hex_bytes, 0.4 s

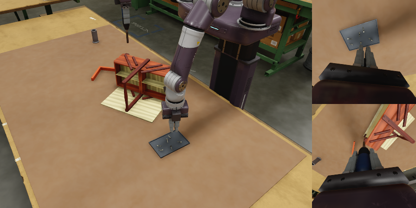R -146 453 1180, 0 100 0, 25 0 -97, 34. L 69 700 688, 2 100 0, 100 -2 10, 8. Base. Camera 802, 0 64 77, 100 0 0

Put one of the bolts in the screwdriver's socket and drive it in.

7FF7F9804800800800FFF81675E9FB7F680A72CE70800800800
